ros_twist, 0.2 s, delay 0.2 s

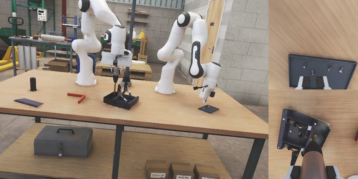R 487 -60 244, 1 0 -100, -2 -100 0, 37. L 382 608 63, -1 -7 -100, -77 64 -4, 9. Camera 1781 46 527, -95 2 -30, -1 99 10

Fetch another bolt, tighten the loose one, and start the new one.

right_twist: {linear: {x: 0.000, y: 0.000, z: -0.003}, angular: {x: 0.00, y: 0.00, z: 0.00}}
right_gripper: {position: 0.027}
left_twist: {linear: {x: -0.011, y: 0.048, z: -0.032}, angular: {x: 0.06, y: -0.03, z: -0.08}}
left_gripper: {position: 0.009}
